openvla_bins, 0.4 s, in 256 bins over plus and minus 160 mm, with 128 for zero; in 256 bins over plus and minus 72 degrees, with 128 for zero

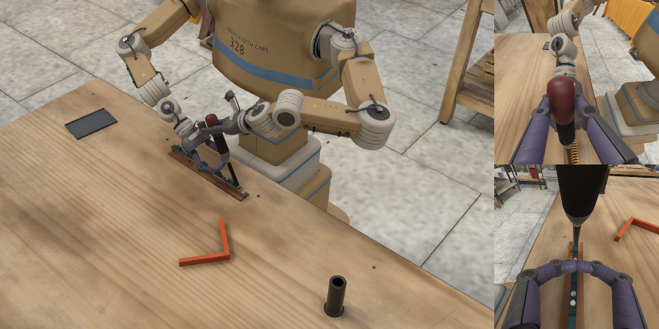R -75 18 1657, 65 75 -10, -67 50 -55, 0, tips 0 -6 130, 0 5 130. L -84 -112 1585, -55 -2 83, 72 -52 46, 13, tips 0 -7 150, 0 -37 157. Base. Camera 1178, -1 -74 -67

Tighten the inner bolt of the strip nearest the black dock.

129 128 128 128 128 128 0 128 128 128 128 128 128 151 123 96 144 116 141 0 128 129 130 128 128 128 128 128 128
